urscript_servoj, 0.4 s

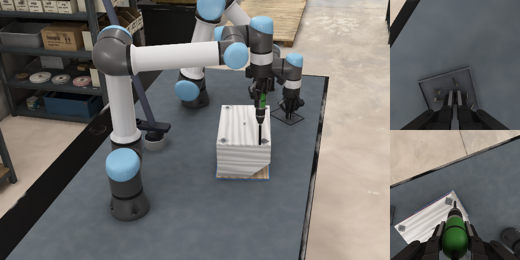R joints 18 1 88 89 90 38, 494 -136 353, 0 0 -100, -34 -94 0, 35. L joints -7 18 121 137 89 -60, 553 343 28, -3 -2 -100, -79 -61 4, 6. Camera 736 -1582 1143, -28 80 -53, 95 29 -6
servoj([0.3197, 0.0227, 1.5348, 1.5563, 1.5717, 0.6702]) # right
rq_move(151) # right
servoj([-0.1286, 0.3125, 2.1121, 2.3883, 1.5456, -1.0459]) # left
rq_move(238) # left

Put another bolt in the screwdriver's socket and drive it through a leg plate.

servoj([0.3192, 0.0214, 1.5486, 1.5704, 1.5708, 0.6701]) # right
rq_move(180) # right
servoj([-0.1286, 0.3147, 2.1129, 2.3912, 1.5456, -1.0459]) # left
rq_move(255) # left
